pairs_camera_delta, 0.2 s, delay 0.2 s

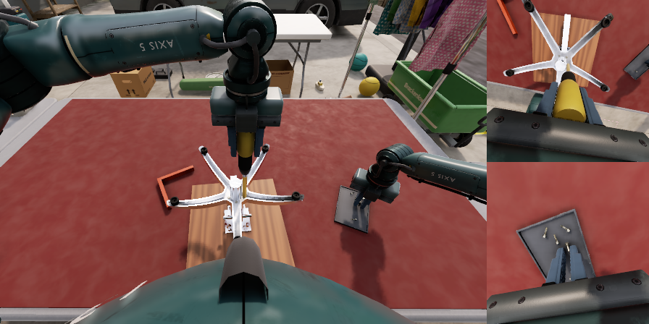R 373 132 673, 0 68 73, 86 38 -35, 10. L 4 -25 415, -1 69 73, 100 1 0, 34. Base. Head 0 47. Camera 603, 0 -68 -73

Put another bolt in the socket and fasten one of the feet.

R: position x=+1 y=+4 z=+3 grip=+1 | L: position x=+0 y=+0 z=+0 grip=-34 | base forward=+0 left=+0 turn_left=+0.0 | head pan=+0.1 tilt=-0.1
